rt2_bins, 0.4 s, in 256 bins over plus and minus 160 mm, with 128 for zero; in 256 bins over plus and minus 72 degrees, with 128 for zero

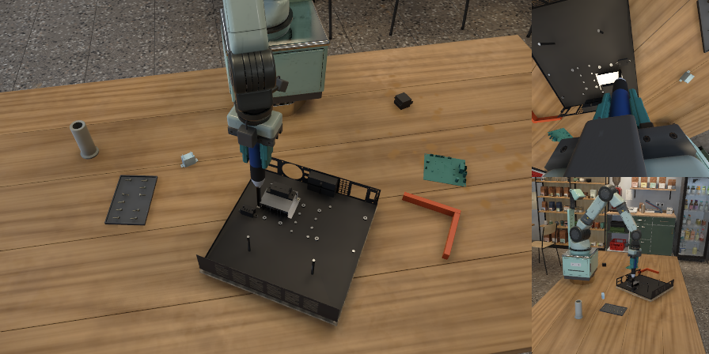R 408 -99 191, -2 0 -100, -53 -85 1, 32. Camera 1050 -164 892, -64 8 -76, 15 99 -2

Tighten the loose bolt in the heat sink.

0 128 128 131 128 128 128 255
